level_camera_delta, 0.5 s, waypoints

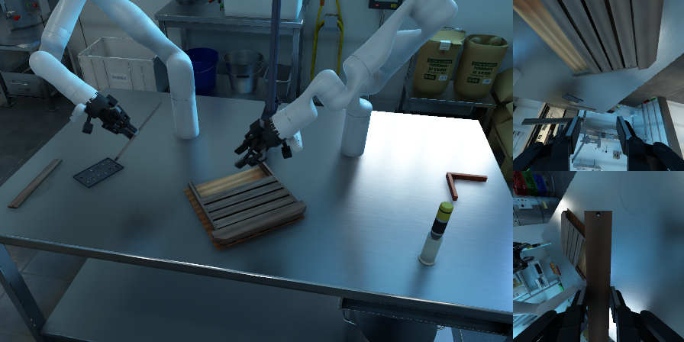R -411 711 1129, 73 67 -14, -57 71 41, 30. L -43 681 952, -73 68 7, 3 14 -99, 50. Camera 914, 0 61 79, 100 0 0

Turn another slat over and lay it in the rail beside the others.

R573471414541532459490 L529431442496516564500
